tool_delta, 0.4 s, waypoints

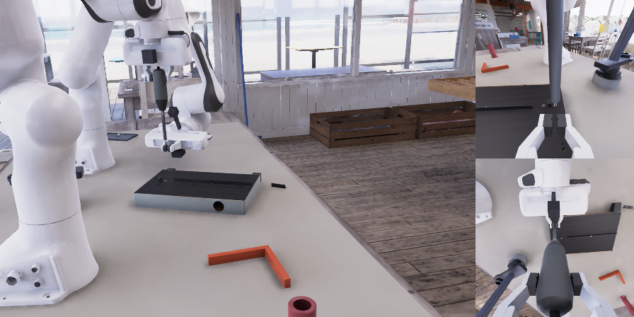R -229 157 1259, 1 100 4, 94 0 -34, 38. L -225 372 1273, -30 11 -95, -95 0 30, 6. Camera 486, -1 31 95, 100 4 0

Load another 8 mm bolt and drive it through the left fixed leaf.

R500500500500500500462 L500501500500500501497
